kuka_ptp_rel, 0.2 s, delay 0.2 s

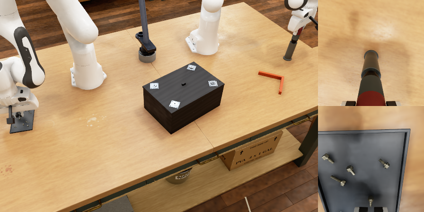R joints -77 19 2 154 -22 9 -40, 183 -724 24, -5 1 -100, -24 -97 0, 7. L joints -56 2 3 142 0 36 -37, 350 737 182, 0 1 -100, 25 -97 -1, 35. Camera 1279 -528 998, -64 30 -71, 43 91 0

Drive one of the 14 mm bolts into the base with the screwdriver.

R: PTP_REL {A1 0.32, A2 0.55, A3 -0.38, A4 -0.18, A5 -0.24, A6 -0.39, A7 0.21}
R: GRIP(8.6)
L: GRIP(0.3)
